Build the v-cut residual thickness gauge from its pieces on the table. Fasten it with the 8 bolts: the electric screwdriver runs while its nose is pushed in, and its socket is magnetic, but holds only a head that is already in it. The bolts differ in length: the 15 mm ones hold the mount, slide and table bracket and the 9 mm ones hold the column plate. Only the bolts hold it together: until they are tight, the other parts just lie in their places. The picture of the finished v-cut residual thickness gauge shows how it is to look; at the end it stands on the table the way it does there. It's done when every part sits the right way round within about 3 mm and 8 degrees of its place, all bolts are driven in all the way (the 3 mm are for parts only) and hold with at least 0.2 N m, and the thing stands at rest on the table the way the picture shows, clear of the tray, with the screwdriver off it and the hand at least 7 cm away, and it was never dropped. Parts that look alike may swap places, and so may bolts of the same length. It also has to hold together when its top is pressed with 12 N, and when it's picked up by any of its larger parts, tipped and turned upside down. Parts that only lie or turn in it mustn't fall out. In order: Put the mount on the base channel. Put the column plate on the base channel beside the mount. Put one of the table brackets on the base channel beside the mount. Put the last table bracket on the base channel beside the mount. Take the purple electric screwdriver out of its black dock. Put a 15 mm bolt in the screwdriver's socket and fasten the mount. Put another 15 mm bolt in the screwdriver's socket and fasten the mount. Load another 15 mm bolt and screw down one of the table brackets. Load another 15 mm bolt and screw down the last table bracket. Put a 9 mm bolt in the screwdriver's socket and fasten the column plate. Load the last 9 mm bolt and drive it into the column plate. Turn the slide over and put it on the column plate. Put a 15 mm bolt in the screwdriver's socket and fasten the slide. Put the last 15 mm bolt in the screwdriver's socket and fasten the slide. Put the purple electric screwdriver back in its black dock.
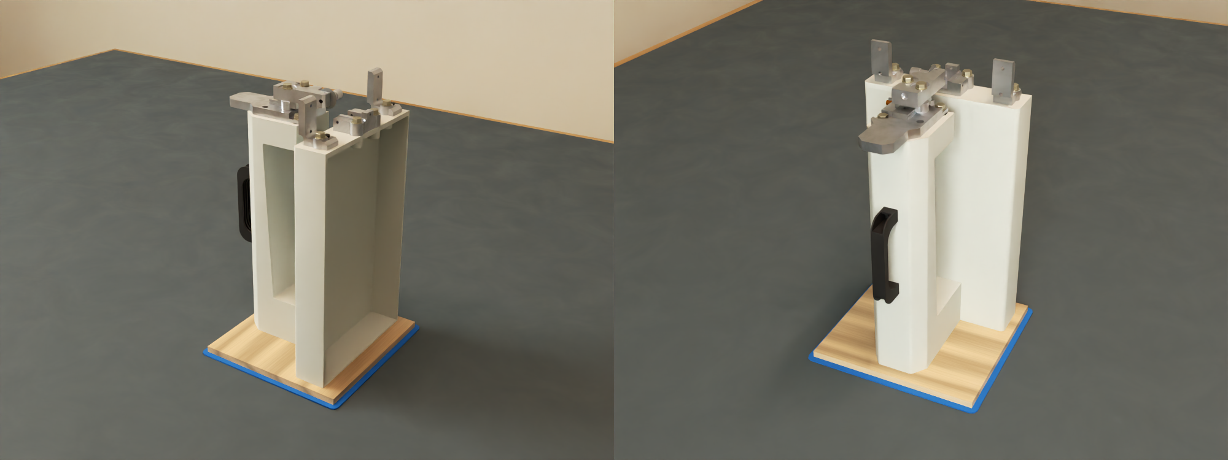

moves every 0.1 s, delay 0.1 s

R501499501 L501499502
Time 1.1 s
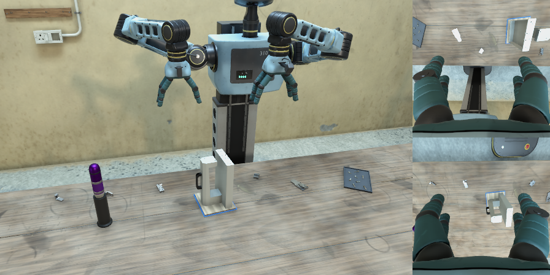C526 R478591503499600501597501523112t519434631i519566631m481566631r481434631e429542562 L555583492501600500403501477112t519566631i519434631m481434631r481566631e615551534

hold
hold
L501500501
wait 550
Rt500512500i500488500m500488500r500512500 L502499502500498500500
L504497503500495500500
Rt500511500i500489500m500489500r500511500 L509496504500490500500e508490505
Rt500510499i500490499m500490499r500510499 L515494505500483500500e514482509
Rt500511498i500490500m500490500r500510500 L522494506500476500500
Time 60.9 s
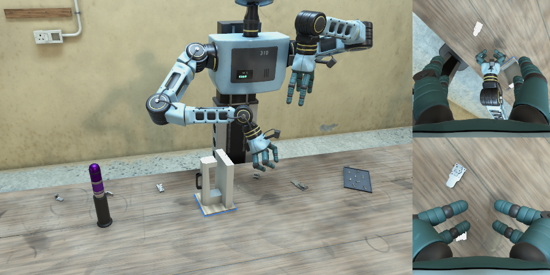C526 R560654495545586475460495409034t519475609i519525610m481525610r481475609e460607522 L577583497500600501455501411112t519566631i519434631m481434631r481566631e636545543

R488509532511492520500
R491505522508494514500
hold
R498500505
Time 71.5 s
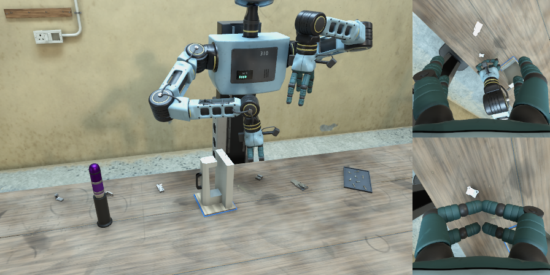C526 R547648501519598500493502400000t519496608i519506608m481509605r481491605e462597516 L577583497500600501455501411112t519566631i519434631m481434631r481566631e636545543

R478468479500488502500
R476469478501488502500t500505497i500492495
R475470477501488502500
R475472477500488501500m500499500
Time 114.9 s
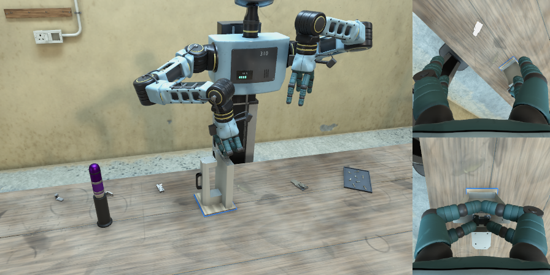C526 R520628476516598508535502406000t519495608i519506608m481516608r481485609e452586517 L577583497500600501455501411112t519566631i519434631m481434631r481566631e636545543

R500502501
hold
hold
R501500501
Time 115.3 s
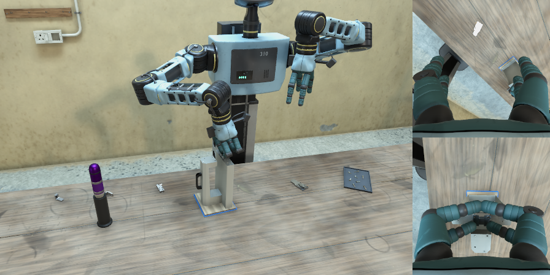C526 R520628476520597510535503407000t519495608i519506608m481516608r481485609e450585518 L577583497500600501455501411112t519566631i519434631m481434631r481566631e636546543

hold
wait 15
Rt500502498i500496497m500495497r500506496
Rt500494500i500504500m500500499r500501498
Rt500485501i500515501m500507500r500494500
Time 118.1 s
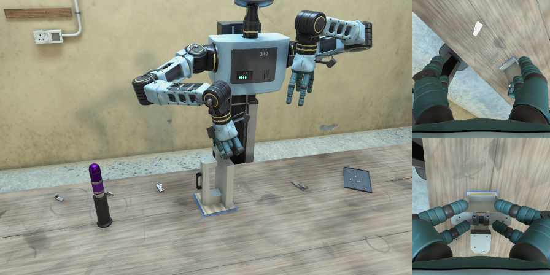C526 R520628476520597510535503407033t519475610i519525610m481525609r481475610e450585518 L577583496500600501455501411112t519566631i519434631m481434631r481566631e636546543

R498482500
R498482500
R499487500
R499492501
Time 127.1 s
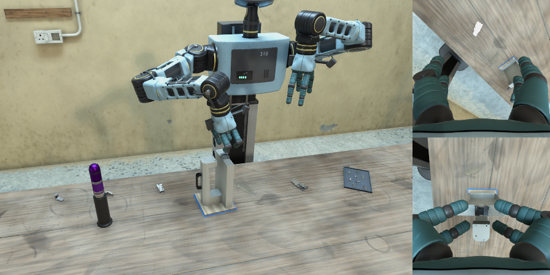C526 R519622476520597510536503407033t519475610i519525610m481525609r481475610e451583518 L577583497500600501455501411112t519566631i519434631m481434631r481566631e636546543

R520501507496488500500 L522491507
R531503511494482500500t500503499i500497499m500497499r500503499 L534489510
R542508515492475500500t500504499i500496499m500495499r500505499 L547490512e531499521
R550513517491469500500t500505500i500495500m500495500r500505500 L556492514e535495529
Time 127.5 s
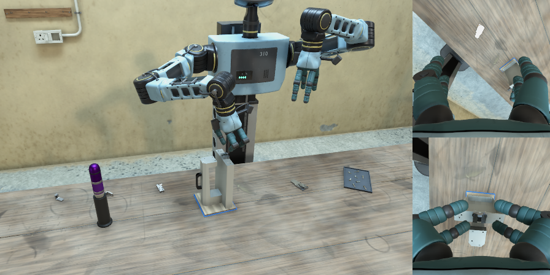C526 R524622477519598509546499411033t519476610i519525610m481524609r481475609e453584516 L583580498500600501455501411112t519566631i519434631m481434631r481566631e640545546

R554519519490466500500t500501500i500499500m500499500r500501500 L560497516
R555523520490465500500t500504498i500494498m500495498r500505498 L561501516
R554525519490465500500t500507496i500490495m500491495r500509495 L557506514
R552526517490465501500 L551509511e526510527
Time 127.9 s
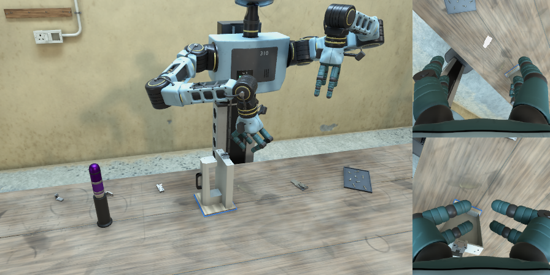C526 R544629484516599504579490440022t519481608i519519608m481519608r481481608e468588510 L605579503500600501455500411112t519566631i519434631m481434631r481566631e656547560

R551528515490465502500t500498502i500502502m500502502r500499502 L538510508
R550530514490465502500 L526508505
R549533515490465502500 L513505503
R547535515491465502500i500503501
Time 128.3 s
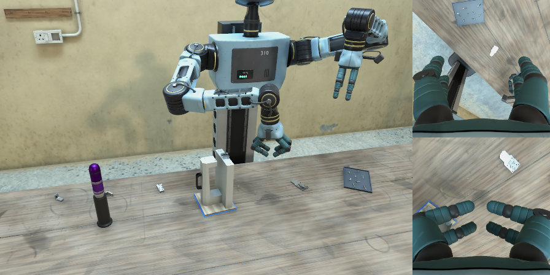C526 R560638488513599500596488474018t519482609i519516608m481516608r481484608e479590508 L617582506500600501455501411112t519566631i519434631m481434631r481566631e661549566

R545538515491465503500
R543540515491465504500r500499500
R540542514491466504500 L499499501
R535542512492468504500e540508509
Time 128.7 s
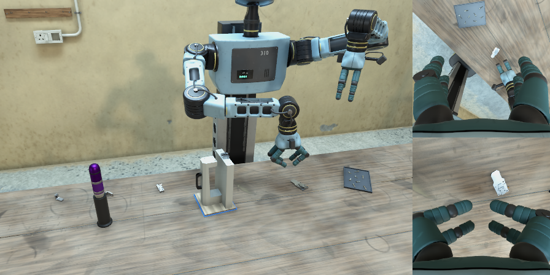C526 R578653493509599494597492522022t519481609i519519609m481519609r481481609e499595509 L619583506500600501455501411112t519566631i519434631m481434631r481566631e661549566

R527538509493472503500
R519533507495477502500
R511523504496484501500
R505515502497490501500
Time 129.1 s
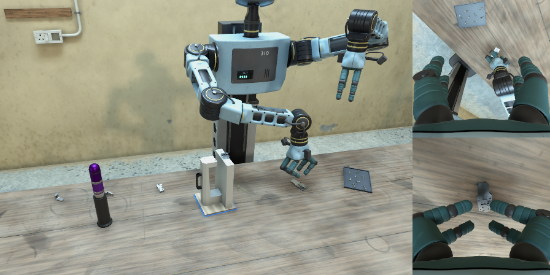C526 R588666496508599490585499553022t519481609i519519609m481519609r481481609e509597512 L619583506500600501455501411112t519566631i519434631m481434631r481566631e661550566

R501507501
hold
hold
hold
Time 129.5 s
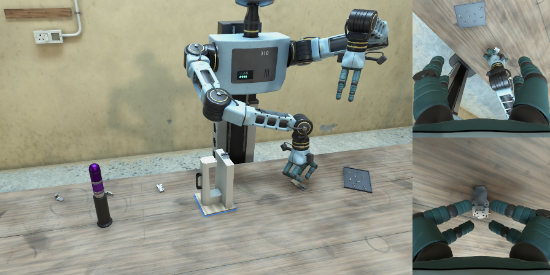C526 R589669496507599488582501558022t519481609i519519609m481519609r481481609e510598513 L619583506500600501455501411112t519566631i519434631m481434631r481566631e661550566

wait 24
R498502500500499500500
R498505500
R497509500
R498512500500499500500
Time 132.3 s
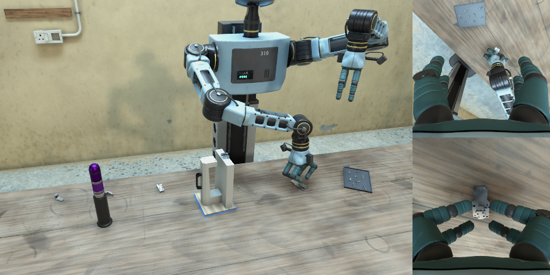C526 R589669496508599488581501558022t519481609i519519609m481519609r481481609e510598513 L619583506500600501455501411112t519566631i519434631m481434631r481566631e661550566

R498512501
R499509501
R499505501
hold
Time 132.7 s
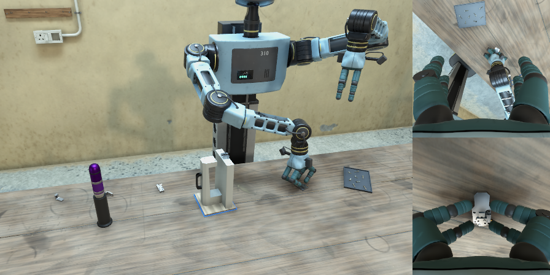C526 R589673496508599488581501559022t519481609i519519609m481519609r481481609e510600514 L619583506500600501455501411112t519566631i519434631m481434631r481566631e661550566

hold
Rt500503500i500498500m500498500r500502500
Rt500505500i500495500m500495500r500505500
Rt500505500
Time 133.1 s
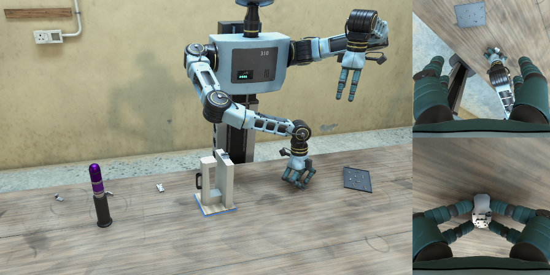C526 R589674496508599488581501559020t519482609i519519609m481518609r481482609e511600514 L619583506500600501455501411112t519566631i519434631m481434631r481566631e661550566

Rt500505500i500495500m500495500r500505500
Rt500505500i500495500m500495500r500505500
Rt500505500i500495500m500495500r500505500
Rt500500499i500500499m500499500r500505500
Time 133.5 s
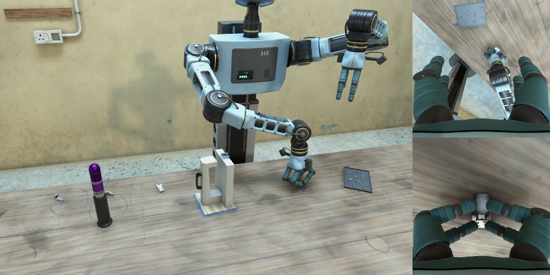C526 R589674496508599488581501559010t519487610i519514610m481513610r481487609e511600514 L619583506500600501455501411112t519566631i519434631m481434631r481566631e661550566

Rt500502498i500497498m500497498r500502498
Rt500504497i500494496m500494496r500505496
Rt500505496i500491494m500491493r500507494
hold
hold
Rt500505497
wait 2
R499498501
hold
R499497500
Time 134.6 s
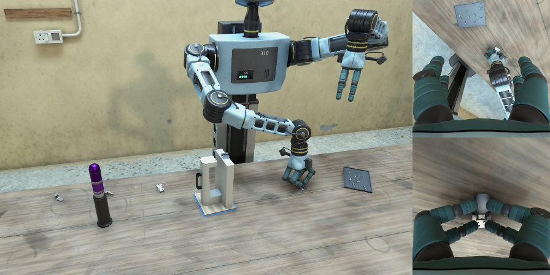C526 R589674496508599488581501559010t519488609i519514610m481513610r481488609e510600514 L619583506500600501455501411112t519566631i519434631m481434631r481566631e661550566

R499496500
R498495501r500508494
R498494501
R498493501
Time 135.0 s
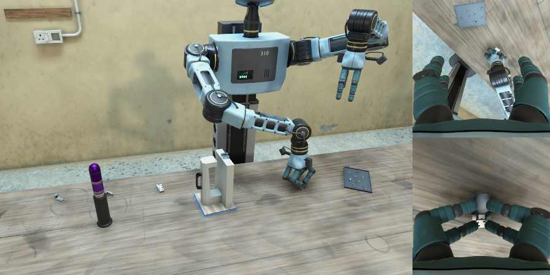C526 R589673496508599488581501559010t519488609i519514610m481513610r481488609e510600513 L619583506500600501455501411112t519566631i519434631m481434631r481566631e661550566

R499493501
hold
hold
hold
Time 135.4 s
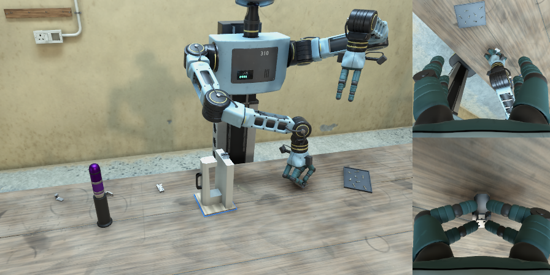C526 R588671496508599488581501559010t519488609i519514610m481513610r481488609e510599513 L619583506500600501455501411112t519566631i519434631m481434631r481566631e661550566

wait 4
Rt500505498
hold
hold
hold
R499498501t500505497
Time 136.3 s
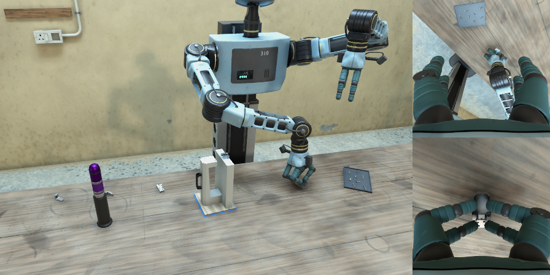C526 R589671496508599488581501559010t519488610i519514610m481513609r481488610e510599513 L619583506500600501455501411112t519566631i519434631m481434631r481566631e661550566

R499496501
R499493501499499500500
R498488501499497500500
R497483500500495500500
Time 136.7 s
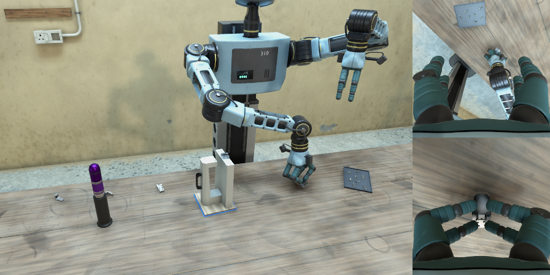C526 R588669496508599488580501560010t519488610i519514610m481513609r481488610e509598512 L619583506500600501455501411112t519566631i519434631m481434631r481566631e661550566

R496478499500494500500
R494474499500493500500
R491471498500491500500
R489467498501489500500r500509493e487482490
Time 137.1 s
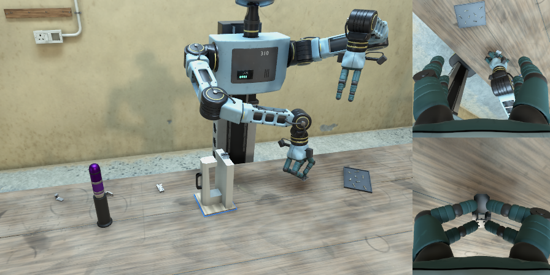C526 R587661496509599488575501566010t519488610i519514610m481513609r481487610e506595510 L619583506500600501455501411112t519566631i519434631m481434631r481566631e661550566

R485463496501488500500
R482460495501487501500
R478461493500486501500
R474463492500485501500
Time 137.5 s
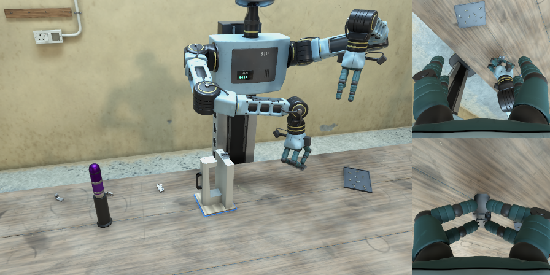C526 R582648494510599490564501577010t519488610i519514610m481513609r481488610e499588507 L619583506500600501455501411112t519566631i519434631m481434631r481566631e661550566

R471466491500485500500
R468468490501486500500
R466470490501486500500
R465473490501486501500
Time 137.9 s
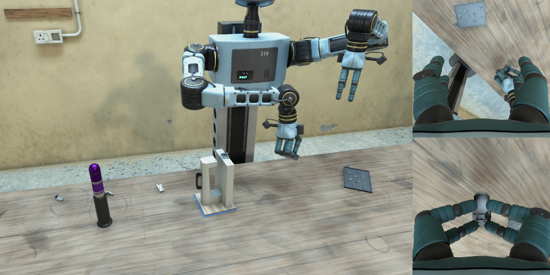C526 R573638491512599492552501586010t519488610i519514610m481513609r481488610e491584505 L619583506500600501455501411112t519566631i519434631m481434631r481566631e661550566

R464475490500485501500
R463477490500485501500
R460479489500485501500
R459482489501486501500e466489507
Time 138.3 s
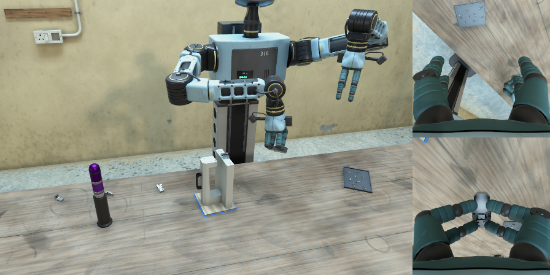C526 R561629487513599494536501593010t519488610i519514610m481513609r481488610e480580505 L619583506500600501455501411112t519566631i519434631m481434631r481566631e661550566

R458484488501486501500
R457486488501486501500
R457488488500485500500m500492495
R457489488500485500500
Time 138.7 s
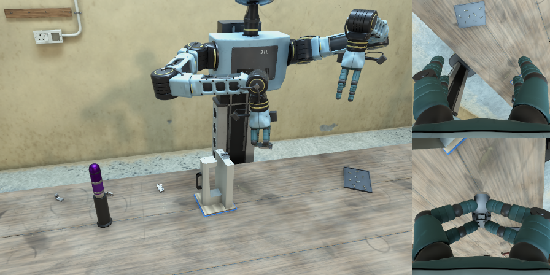C526 R547624483513599496520501598010t519488610i519514610m481513609r481488610e468577508 L619583506500600501455501411112t519566631i519434631m481434631r481566631e662549566

R457490488500486501500
R458492488500486501500
R458492487500486501500
R458494487500486500500
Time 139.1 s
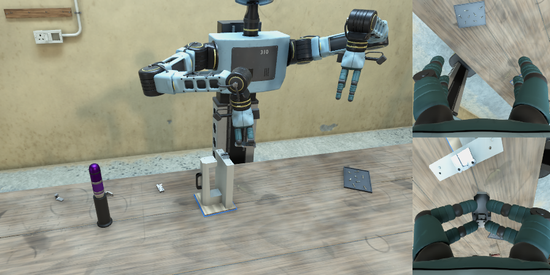C526 R531621478514599499500501600010t519488610i519514610m481513609r481488609e455576514 L619583506500600501455501411112t519566631i519434631m481434631r481566631e662549566

R456496487500486501500
R457499488500486501500
R459502489500486501500
R463504489500487501500
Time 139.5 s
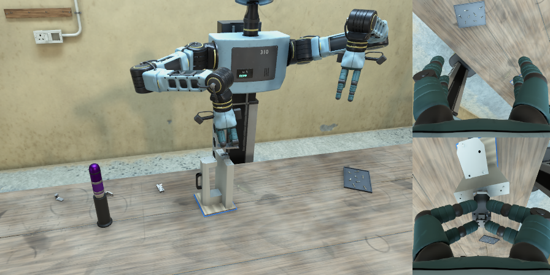C526 R516620473514599501483501599010t519488610i519514610m481513609r481488609e448575519 L618583506500600501455501411112t519566631i519434631m481434631r481566631e662549566

R467506491500489501500
R472508492500490500500
R477509494500492500500
R482510495500493500500r500509492
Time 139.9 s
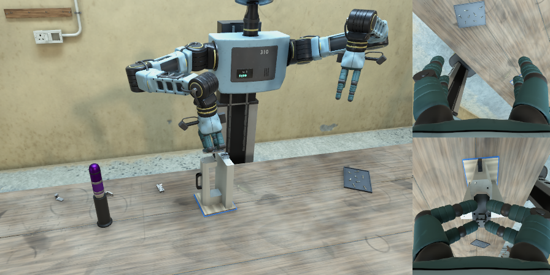C526 R507622470514599503472501596010t519488610i519514610m481513609r481488609e444576521 L618583506500600501455501411112t519566631i519434631m481434631r481566631e662549566

R487509497499495501500
R491508498
R495507500
R498505500r500509493
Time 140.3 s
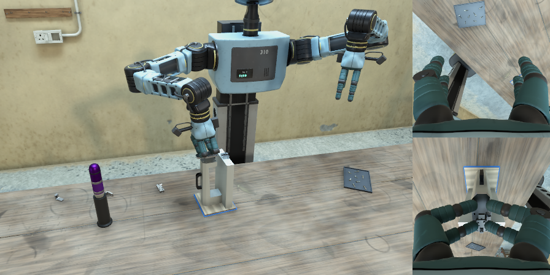C526 R502626469513599503466501594010t519488610i519514610m481513609r481488609e443577523 L618583506500600501455501411112t519566631i519434631m481434631r481566631e662549566

R499503501
R500501501
hold
hold
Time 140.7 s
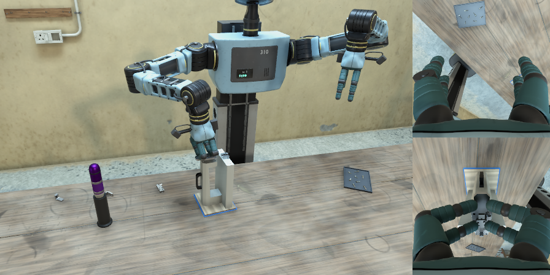C526 R502627469513599503466501594010t519488610i519514610m481513609r481488609e443577523 L618583506500600501455501411112t519566631i519434631m481434631r481566631e661549566

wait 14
R500500501500499500500
hold
R500501501
R500502501
R500504501501499500500
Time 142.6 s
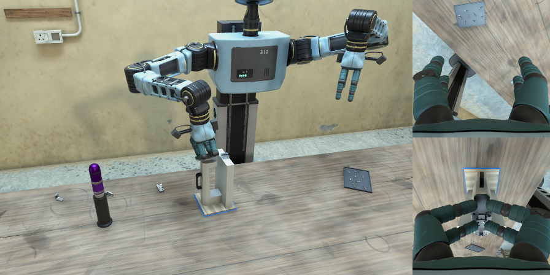C526 R502627469513599503465501594010t519488610i519514610m481513609r481488609e443577523 L618583506500600501455501411112t519566631i519434631m481434631r481566631e661549566

R499504501
R499504501
R499503501
R500503501
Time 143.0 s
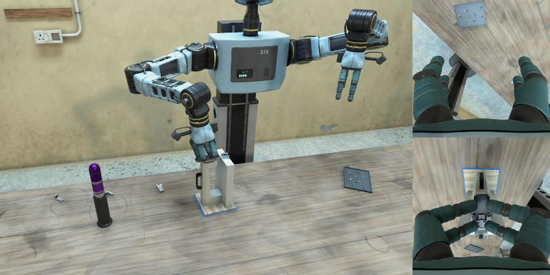C526 R501629469513599504465500594010t519488610i519514610m481513609r481488609e443577523 L618583506500600501455501411112t519566631i519434631m481434631r481566631e662549566

hold
hold
hold
hold
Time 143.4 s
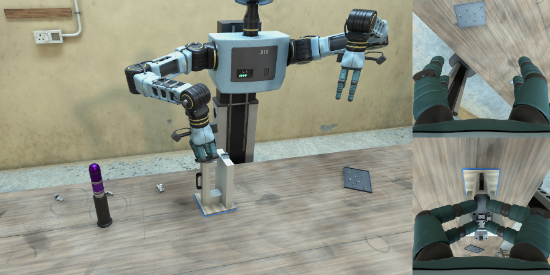C526 R501629469513599504465501594010t519488610i519514610m481513609r481488609e443578523 L618583506500600501455501411112t519566631i519434631m481434631r481566631e662549566

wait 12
Rt500504498
hold
hold
Rt500503498i500493495m500494496r500507495
Rt500501500i500498499m500498499r500502499
Rt500499500i500501500m500501500r500499500
Rt500496500i500504500m500504500r500496500
Rt500494500i500506500m500506500r500494500
Rt500494500r500493500
Ri500502500r500496500
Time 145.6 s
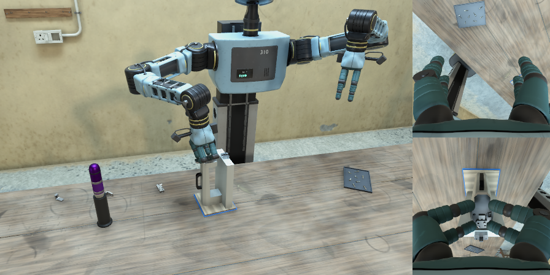C526 R501630469513599504465500594020t519482610i519519610m481517609r481483609e443578523 L618583506500600501455501411112t519566631i519434631m481434631r481566631e661549566

hold
Rt500500499i500500499
R500498500
R499495500
R499488500
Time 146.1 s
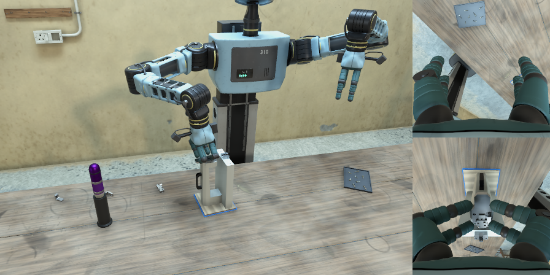C526 R501630469513599504465500594022t519481609i519519609m481519610r481481609e443578523 L618583506500600501455501411112t519566631i519434631m481434631r481566631e662549566

R498483500
R498482500
R498485501
R499491501
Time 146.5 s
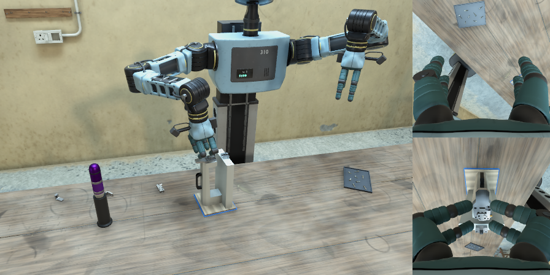C526 R501624468513599504465501594022t519481609i519519609m481519610r481481609e443576523 L618583506500600501455501411112t519566631i519434631m481434631r481566631e661549566

hold
hold
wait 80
Rt500499501i500500501m500501500r500500501
Rt500493509i500506509m500507508r500494509
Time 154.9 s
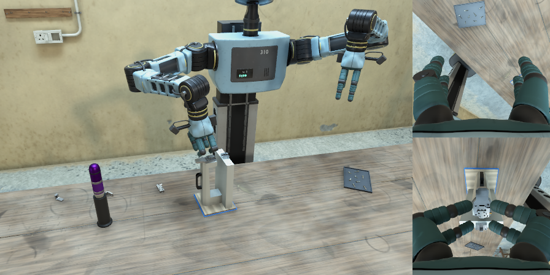C526 R501623468513599504465500594022t519481609i519519609m481519610r481481609e443576523 L618583506500600501455501411112t519566631i519434631m481434631r481566631e661549566

Rt500479519i500521519m500522519r500479519
Rt500465521i500537521m500537521r500463521
Rt500461513i500539514m500539514r500461514
Ri500526505m500526505r500474505
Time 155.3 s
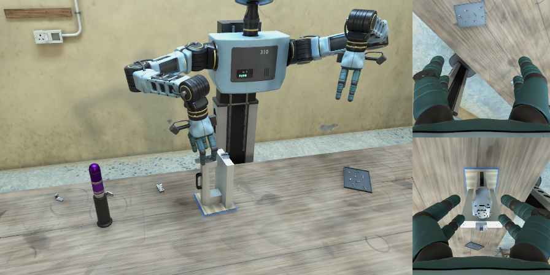C526 R501623468513599504465500594075t519453631i519544629m481545630r481456630e443576523 L618583506500600501455501411112t519566631i519434631m481434631r481566631e661549566

Rt500487499i500515500m500515500r500485500
hold
hold
hold
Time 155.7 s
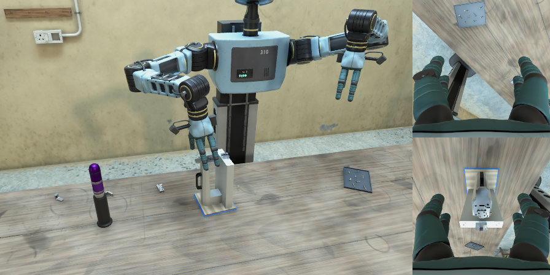C526 R501623468513599504465500594112t519434631i519566631m481566631r481434631e443576523 L618583506500600501455501411112t519566631i519434631m481434631r481566631e661549566

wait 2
Rt500504500i500496500m500496500r500503500
R498498502500503500500t500512500i500488500m500488500r500512500
R496497502500507500500t500512500
R490495502501514501500t500511499i500489499m500489499r500510499
R484494503502522502500t500511499i500489499m500489499r500510499
